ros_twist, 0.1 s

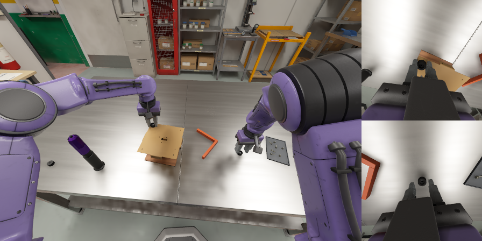R 467 -315 37, 0 0 -100, 0 -100 0, 36. L 591 116 110, 0 0 -100, 0 -100 0, 24. Base. Head -3 45. Camera 131 -4 587, 71 -3 -71, -5 -100 0

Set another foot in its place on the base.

right_twist: {linear: {x: 0.005, y: -0.004, z: -0.045}, angular: {x: 0.00, y: 0.00, z: 0.00}}
right_gripper: {position: 0.036}
left_twist: {linear: {x: 0.000, y: 0.000, z: 0.000}, angular: {x: 0.00, y: 0.00, z: 0.00}}
left_gripper: {position: 0.000}
cmd_vel: {linear: {x: 0.000, y: 0.000}, angular: {z: 0.00}}
head: {pan: 0.00, tilt: 0.00}
